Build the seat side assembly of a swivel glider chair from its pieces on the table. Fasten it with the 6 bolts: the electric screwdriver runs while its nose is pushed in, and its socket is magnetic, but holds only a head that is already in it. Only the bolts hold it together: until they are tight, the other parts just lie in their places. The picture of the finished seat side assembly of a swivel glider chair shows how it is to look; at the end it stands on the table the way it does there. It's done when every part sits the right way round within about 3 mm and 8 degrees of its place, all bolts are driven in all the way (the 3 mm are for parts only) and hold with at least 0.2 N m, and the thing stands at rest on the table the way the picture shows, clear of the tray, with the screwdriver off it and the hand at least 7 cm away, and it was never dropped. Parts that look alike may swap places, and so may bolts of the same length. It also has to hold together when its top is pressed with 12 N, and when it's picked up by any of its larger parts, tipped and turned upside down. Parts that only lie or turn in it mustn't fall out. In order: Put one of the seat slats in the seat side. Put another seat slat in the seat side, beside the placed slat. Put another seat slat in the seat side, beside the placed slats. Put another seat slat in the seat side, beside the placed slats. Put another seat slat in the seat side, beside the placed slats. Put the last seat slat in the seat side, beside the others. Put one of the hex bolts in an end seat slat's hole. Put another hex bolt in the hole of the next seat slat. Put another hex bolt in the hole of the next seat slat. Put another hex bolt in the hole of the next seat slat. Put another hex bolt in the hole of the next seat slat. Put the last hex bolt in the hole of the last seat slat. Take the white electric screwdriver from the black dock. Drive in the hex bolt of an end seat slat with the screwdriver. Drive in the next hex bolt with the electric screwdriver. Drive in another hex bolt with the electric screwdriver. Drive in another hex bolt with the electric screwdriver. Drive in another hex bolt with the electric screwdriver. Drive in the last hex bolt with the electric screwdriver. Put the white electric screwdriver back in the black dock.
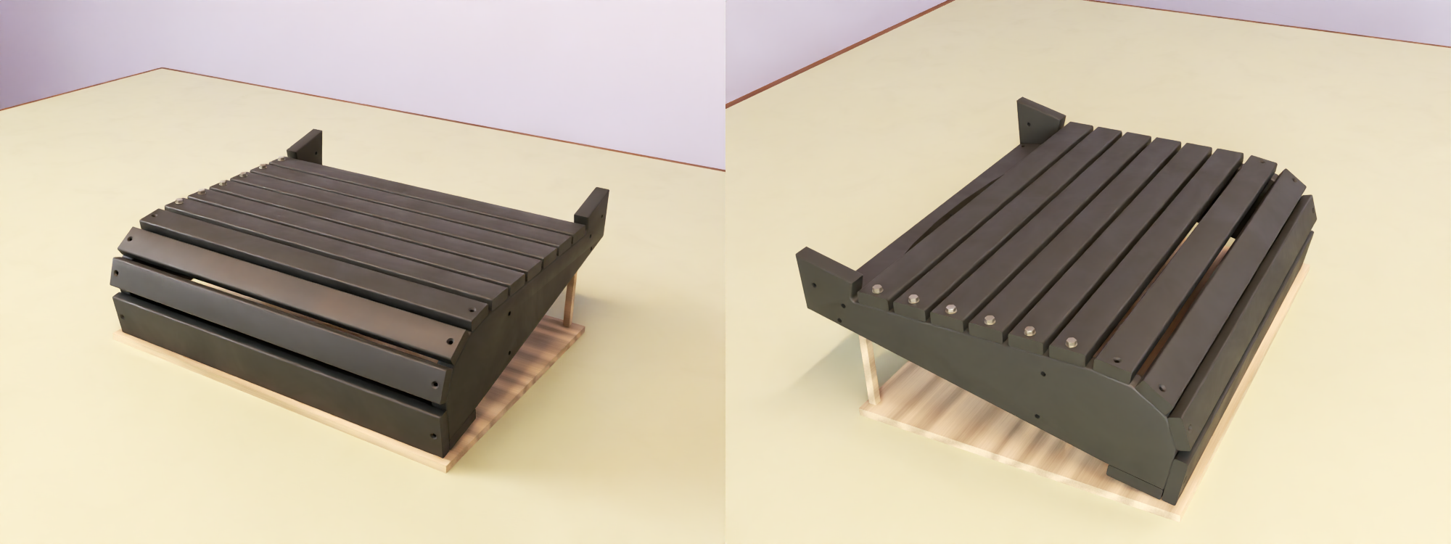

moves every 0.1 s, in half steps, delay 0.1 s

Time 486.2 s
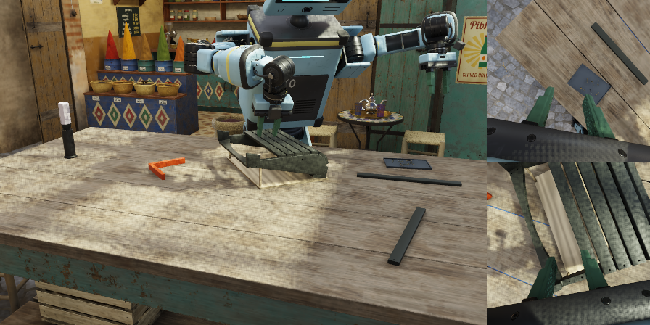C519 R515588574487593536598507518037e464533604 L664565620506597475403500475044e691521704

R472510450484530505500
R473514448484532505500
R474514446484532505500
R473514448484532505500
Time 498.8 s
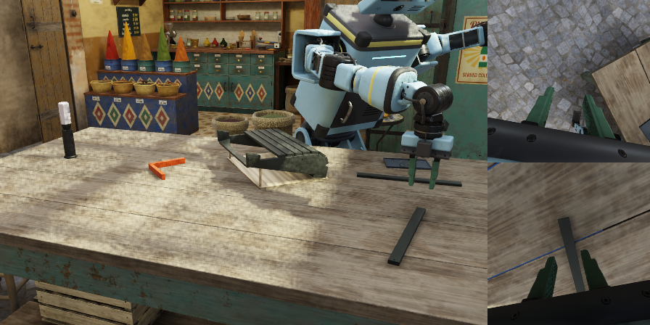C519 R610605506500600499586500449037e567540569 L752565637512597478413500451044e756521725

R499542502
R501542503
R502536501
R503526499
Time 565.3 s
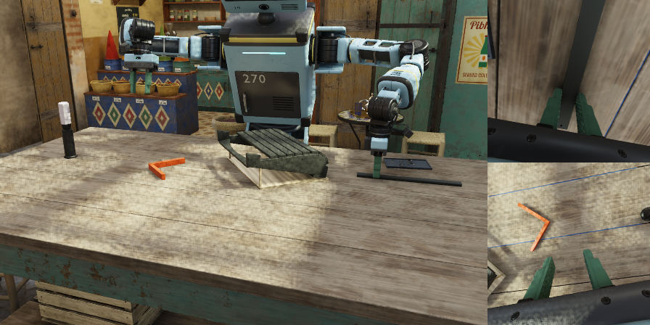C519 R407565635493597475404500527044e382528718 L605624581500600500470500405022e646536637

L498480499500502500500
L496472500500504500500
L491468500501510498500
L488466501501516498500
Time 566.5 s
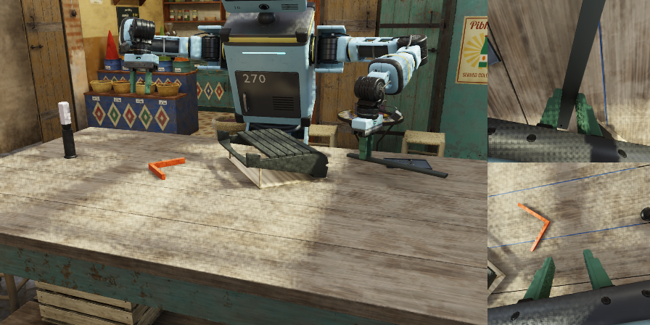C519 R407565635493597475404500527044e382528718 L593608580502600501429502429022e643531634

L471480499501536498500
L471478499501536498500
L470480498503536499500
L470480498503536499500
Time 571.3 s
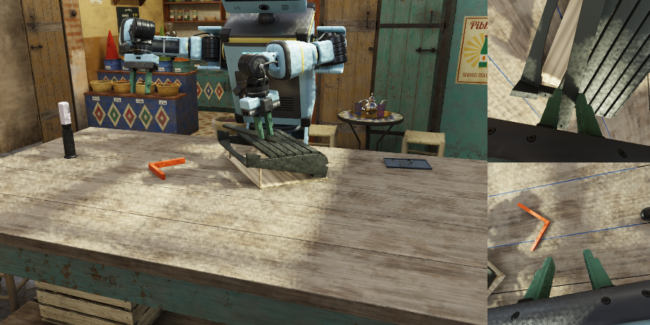C519 R407565635492597475404499527044e382529718 L515589574518598506584481551022e569528613

L481510497504522502500
L485508499504518502500
L491506500502510501500
L496504500503506499500
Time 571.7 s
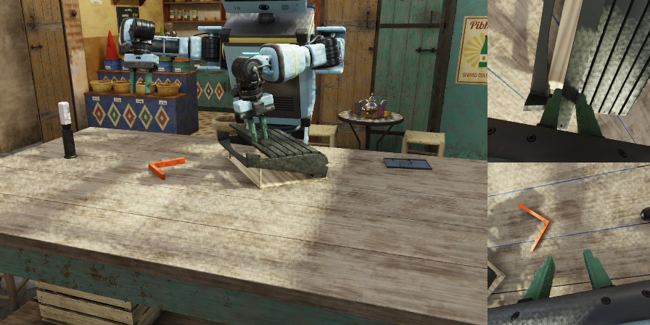C519 R407565635493597475404500527044e382529718 L511591573518598506591481536022e564531615

L500502500
L500502500500500500500
L500500500
hold
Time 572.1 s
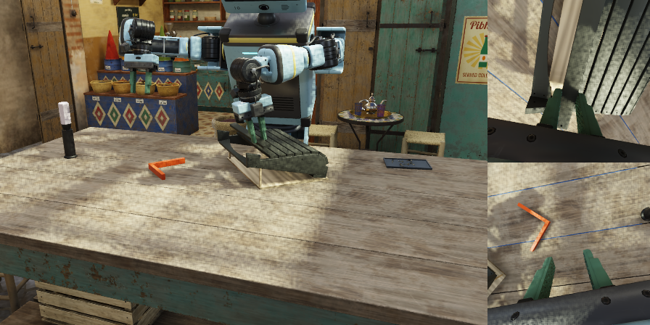C519 R407565635493597475404500527044e382529718 L511592573519598506592480535022e562531615

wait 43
L499502502
L498506504
L498510504
L498516504e499502502
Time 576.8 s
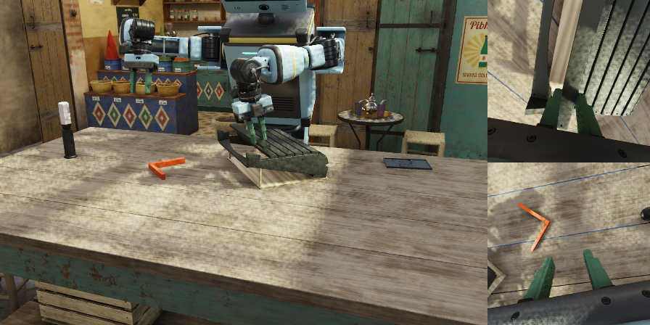C519 R407565635493597475404500527044e382529718 L510592573518598506592481535022e563532615

L497522505502502501500
L496522503
L496520500
L497514501
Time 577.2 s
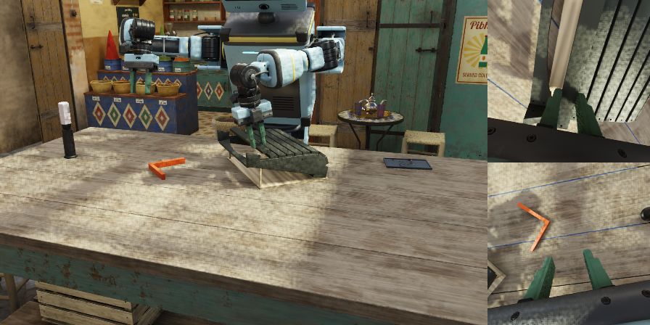C519 R407565635493597475404500527044e382528718 L510597574518598507592481534022e562533615

L497508501
hold
L500500500
hold
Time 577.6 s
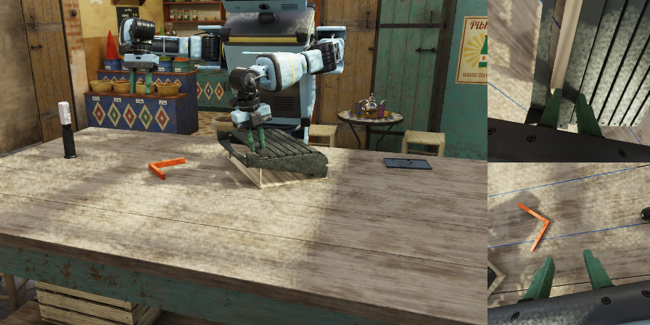C519 R407565635493597475404500527044e382528718 L509599574518598507592481534022e561535615

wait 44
L500500500
L500502500499500502500
L500506500
L500506500
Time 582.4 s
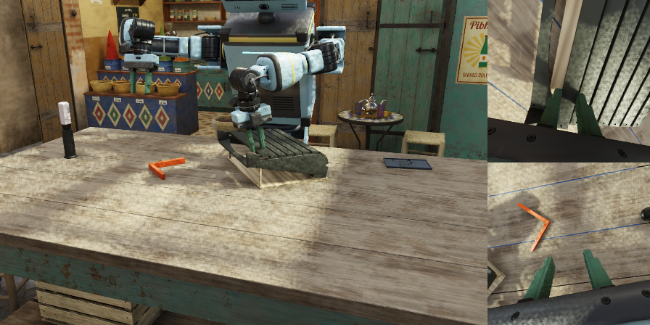C519 R407565635493597475404500527044e382528718 L509599574518598506592481534022e562535615

L497506501
L497506501500500500514
L500504500500500500506
L500502500
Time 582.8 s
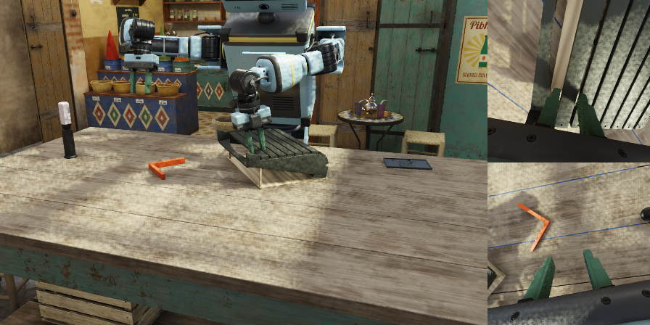C519 R407565635493597475404500527044e382528718 L509601574517598506592482534034e562535615

L500500500
L499496502
L499486502
L500478500501500503516
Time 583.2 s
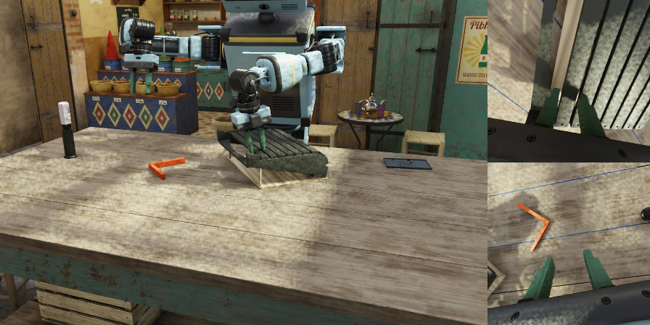C519 R407565635493597475404500527044e382528718 L509600574518598506592481534028e562535615

L500474500506498505500
L499470502511498510500
L497470505517498515500
L497474505522498518500
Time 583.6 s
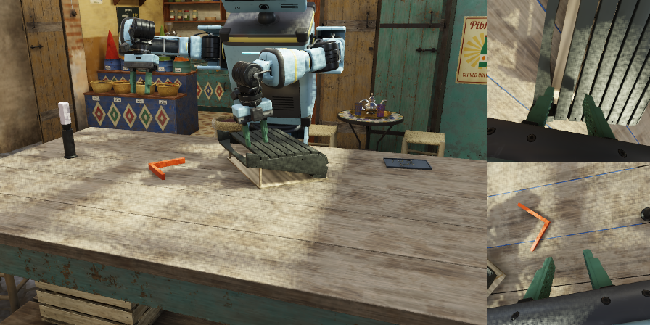C519 R407565635493597475404500527044e382528718 L509594575512599512593485534044e563533615

L495480504525498522500
L495482506527498523500
L495482506525498522500
L494484508522498518500
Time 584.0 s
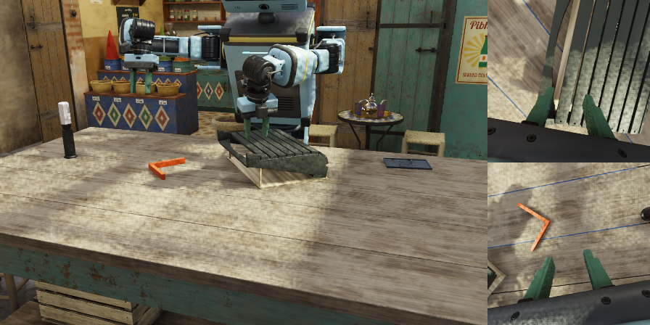C519 R407565635493597475404500527044e382528718 L508589576495595531594494533044e564535614

L495486506518498514500
L496492503511498510500
L499496502504498505500
hold
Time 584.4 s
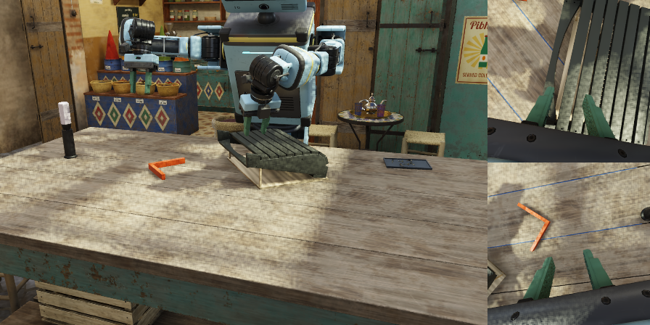C519 R407565635493597475404500527044e382528718 L507587577486590541594499534044e562536615

hold
L500500500500500500500
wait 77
L502500501
L505502503496500498540
L512504506490502497540e547490488
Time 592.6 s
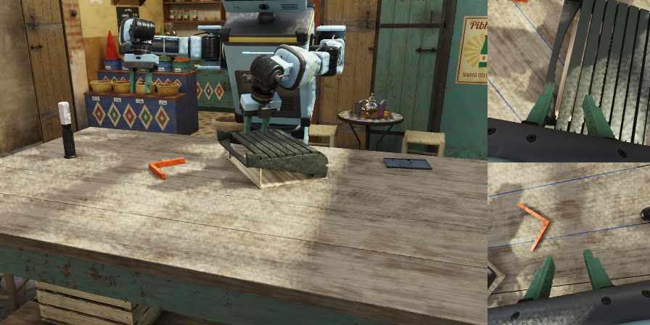C519 R407565635493597475404500527044e382528718 L507587577486590540594499535044e563536615

L519506512486502497540
L528508519480502494540
L534508522477502493531
L539510525472502493500
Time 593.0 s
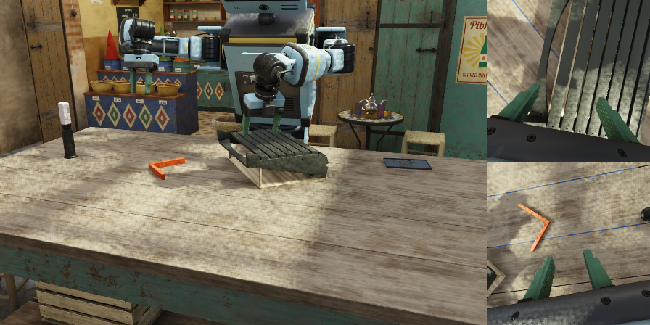C519 R407565635493596475404500527044e382529718 L512588580490595529594500533095e576534612

L542510528470504493500
L544512532469504491500
L544512532469504491500
L543512531469504491500e550476508
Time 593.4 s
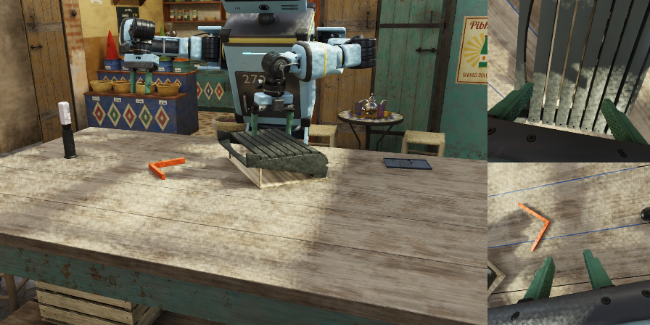C519 R407565635493597475404500527044e382529718 L522591586497600505595502531104e593531612

L544512529468504488500
L545510530468504488500
L546510528470504489500
L541508525471502490500
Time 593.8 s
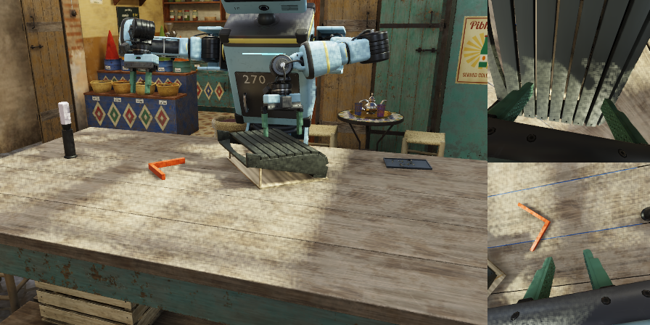C519 R407565635493597475404500527044e382529718 L531593593504598480596502528104e603526614

L536508523475502492500
L530508520480502492500
L523506516483502494500
L514504512489502495500
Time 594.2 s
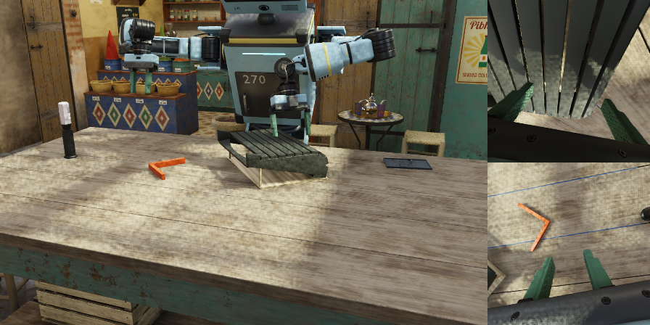C519 R407565635493597475404500527044e382529718 L539595598510592463597501526104e608525615

L508502506495500497500
hold
hold
hold
hold
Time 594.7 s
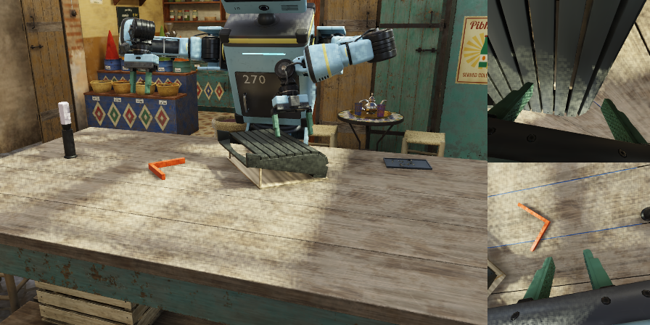C519 R407565635493597475404500527044e382529718 L540595599511590459597500526104e609525615

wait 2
B500501502
B501505509
B501511522
B502517536
B503523548
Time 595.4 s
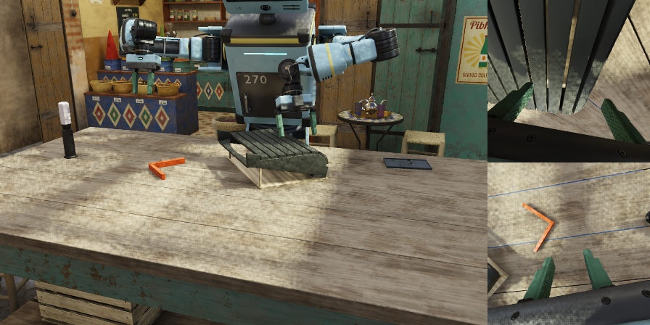C519 R410565632493596475403500525044e384529712 L544595599512590459596500528104e614525617

B503528558
B503532566
B503533569
B502533569
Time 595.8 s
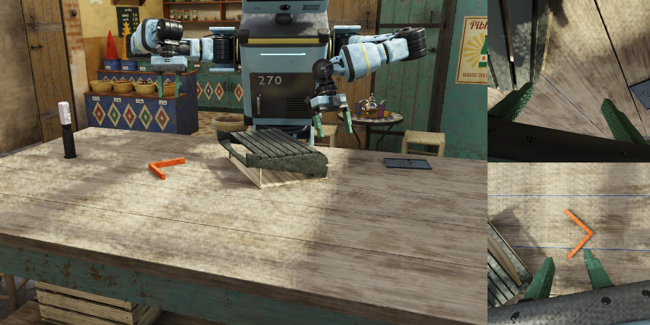C519 R442565608498597474400500507044e400529683 L579595599519590462589500545104e643525629

L499500502 B502533569
B503531565
B503527557
B502522546
